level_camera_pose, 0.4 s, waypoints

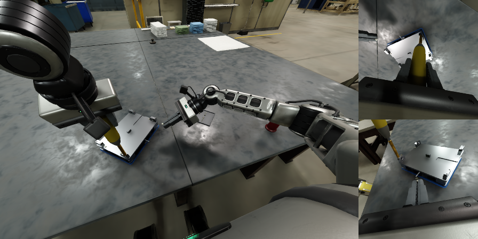R -52 378 327, -83 47 -28, -32 1 95, 2. L -188 240 207, -14 95 27, -88 0 -48, 34. Base. Head -18 47. Camera 461, 0 73 68, 100 0 0
R487594332417547472468501595002 L453560302486595527412500452034 B500500500 E500500

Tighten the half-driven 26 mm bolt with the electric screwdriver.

R487594332417547472468501595000 L453561302486595526412500452000
